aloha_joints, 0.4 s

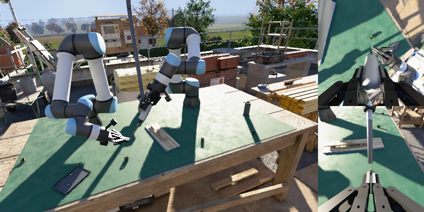R joints -22 10 130 108 38 53, 489 -242 106, -1 85 -53, 100 0 -1, 2. L joints 28 13 98 128 60 68, 487 -97 271, 1 -56 -83, 57 -68 46, 32. Camera 1313 -317 676, -85 29 -43, 35 94 -5
[0.494, 0.227, 1.704, 2.239, 1.054, 1.187, 0.37, -0.381, 0.166, 2.269, 1.891, 0.665, 0.920, 0.02]

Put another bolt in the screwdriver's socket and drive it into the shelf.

[0.494, 0.231, 1.709, 2.258, 1.045, 1.192, 0.26, -0.379, 0.168, 2.269, 1.890, 0.660, 0.917, 0.00]
